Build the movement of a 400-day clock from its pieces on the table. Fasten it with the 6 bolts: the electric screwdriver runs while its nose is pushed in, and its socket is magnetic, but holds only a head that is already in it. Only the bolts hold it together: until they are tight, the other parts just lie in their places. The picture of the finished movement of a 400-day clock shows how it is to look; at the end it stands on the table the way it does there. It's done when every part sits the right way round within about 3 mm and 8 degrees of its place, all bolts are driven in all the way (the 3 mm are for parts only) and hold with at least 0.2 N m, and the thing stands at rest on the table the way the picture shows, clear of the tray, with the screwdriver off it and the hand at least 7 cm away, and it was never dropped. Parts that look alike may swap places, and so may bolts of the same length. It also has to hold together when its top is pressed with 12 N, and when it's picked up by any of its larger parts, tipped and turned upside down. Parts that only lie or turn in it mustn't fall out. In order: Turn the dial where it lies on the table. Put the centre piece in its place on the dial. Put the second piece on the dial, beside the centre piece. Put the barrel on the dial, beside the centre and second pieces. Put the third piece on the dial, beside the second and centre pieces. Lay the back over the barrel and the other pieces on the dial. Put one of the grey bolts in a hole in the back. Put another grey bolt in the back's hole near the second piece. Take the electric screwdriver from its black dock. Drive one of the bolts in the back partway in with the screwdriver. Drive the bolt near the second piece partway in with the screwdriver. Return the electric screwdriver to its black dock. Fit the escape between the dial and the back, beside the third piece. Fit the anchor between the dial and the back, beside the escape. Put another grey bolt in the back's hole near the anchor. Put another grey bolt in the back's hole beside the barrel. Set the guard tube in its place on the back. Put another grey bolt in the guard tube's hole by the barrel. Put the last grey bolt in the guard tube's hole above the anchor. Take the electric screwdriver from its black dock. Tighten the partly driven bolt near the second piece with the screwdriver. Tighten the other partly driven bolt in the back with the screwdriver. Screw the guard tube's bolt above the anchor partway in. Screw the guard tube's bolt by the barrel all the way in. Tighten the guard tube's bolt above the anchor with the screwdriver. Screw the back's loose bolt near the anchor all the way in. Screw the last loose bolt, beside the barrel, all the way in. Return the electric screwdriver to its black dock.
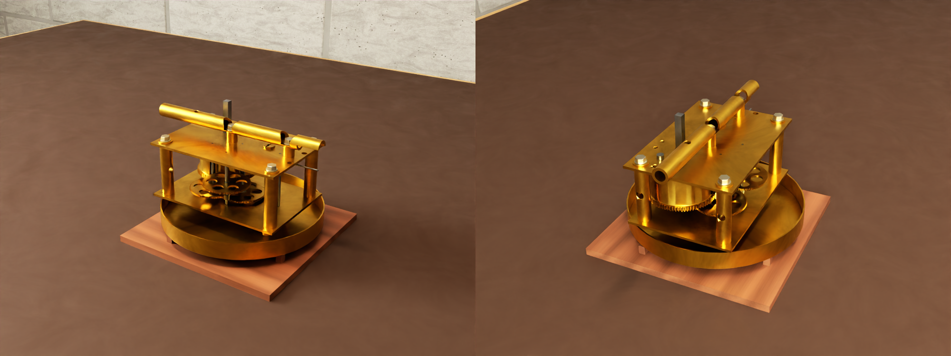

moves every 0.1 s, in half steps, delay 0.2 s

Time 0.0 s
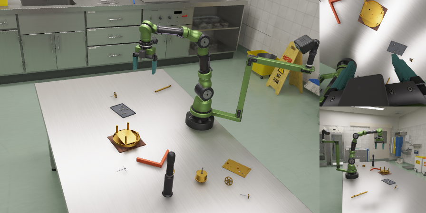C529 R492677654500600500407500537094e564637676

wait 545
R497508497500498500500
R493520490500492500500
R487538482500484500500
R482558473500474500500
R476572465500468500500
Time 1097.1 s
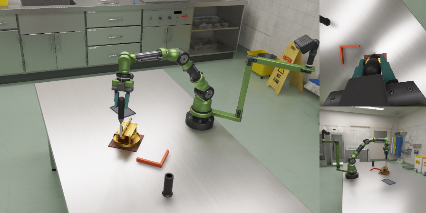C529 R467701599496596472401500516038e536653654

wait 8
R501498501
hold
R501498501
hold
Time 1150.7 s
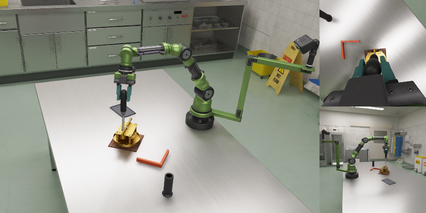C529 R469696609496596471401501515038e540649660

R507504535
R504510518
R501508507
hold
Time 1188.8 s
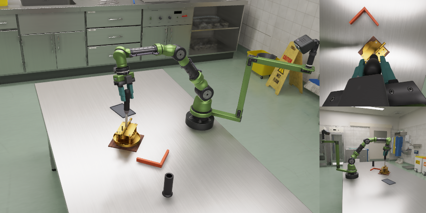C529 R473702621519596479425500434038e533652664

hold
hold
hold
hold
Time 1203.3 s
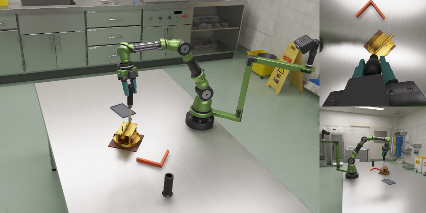C529 R476701634519596479424500434038e539647671

R500512500
R500514500
hold
hold
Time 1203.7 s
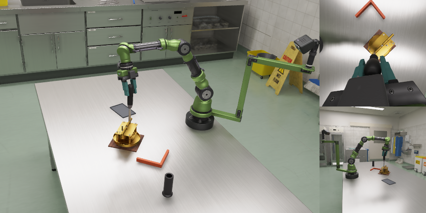C529 R476701634519596479424500435038e539647671

hold
hold
hold
hold
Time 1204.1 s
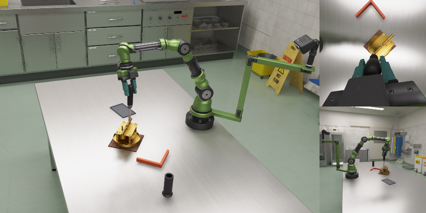C529 R476701634519596479424500435038e539647671

hold
hold
hold
hold
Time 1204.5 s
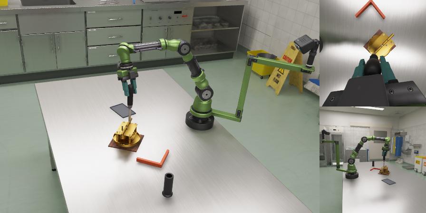C529 R476702634519596479424500435038e539647671

hold
hold
hold
hold
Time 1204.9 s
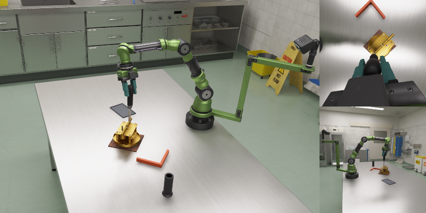C529 R476702634519596479425500434038e539647671

hold
hold
hold
hold
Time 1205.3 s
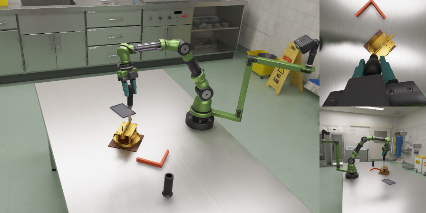C529 R476702634519596479425500434038e539647671

hold
hold
hold
hold
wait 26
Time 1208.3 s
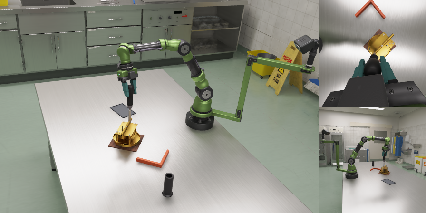C529 R476702634519596479424500434038e539647671

hold
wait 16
R501506501
R500500503
R500494503
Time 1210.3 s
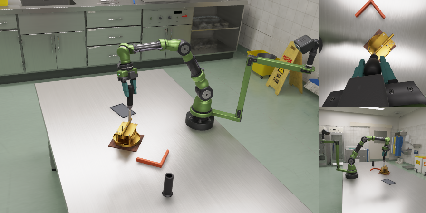C529 R476702634519596479424500434038e539647671

R499486501
R504476501
R518470499
R531476497
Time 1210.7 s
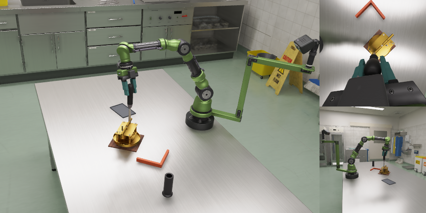C529 R476700635519596479425500434038e539647671

R540488494
R534502494
R520514497
R506518500
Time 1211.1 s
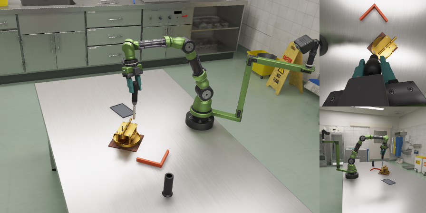C529 R483696634519596479425500434038e544644672

R500512500
hold
hold
hold
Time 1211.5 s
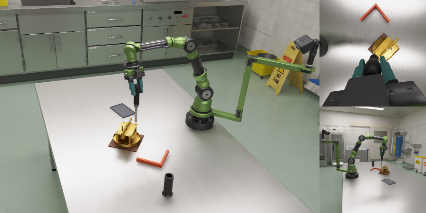C529 R484700634519596479425501434038e546643672

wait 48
R500500500
R500504497
R499506496
R499506496
hold
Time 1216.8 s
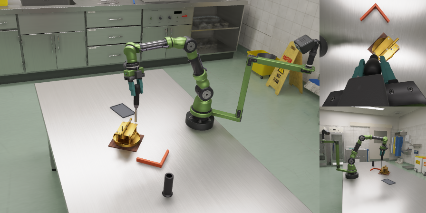C529 R484700633519596479425501434038e546643672

hold
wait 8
R500500500
R501502501500502500500
R500504503500514500500
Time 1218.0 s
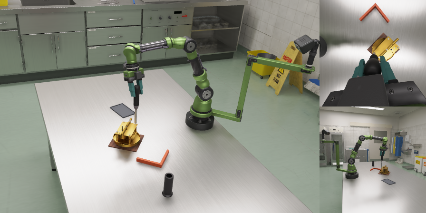C529 R484701633519596479425501434038e546643672

R499502501500526500500
R497500500500530500500
R499500499500532500500
R500498500500534500500
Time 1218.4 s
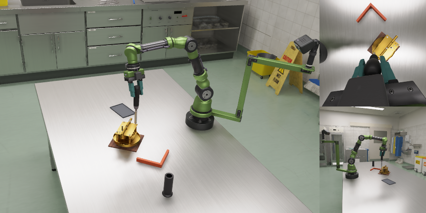C529 R484702633516596477417500445038e547642672

R501498499500532500500
R500498500500532500500
R499498501500532500500
R499498501500532500500
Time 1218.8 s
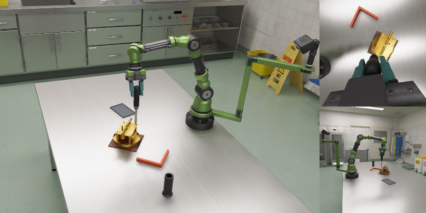C529 R484702633510596474406500467038e551641673

R499496499500532500500
R499498499500532500500
R500500500500534500500
R500500500500532500500
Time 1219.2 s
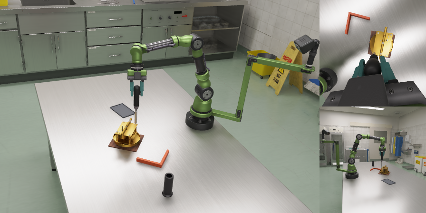C529 R483702633503596472400500491038e555640673

R499500501500530500500
R499500501500518500500
R499500501500506500500
hold
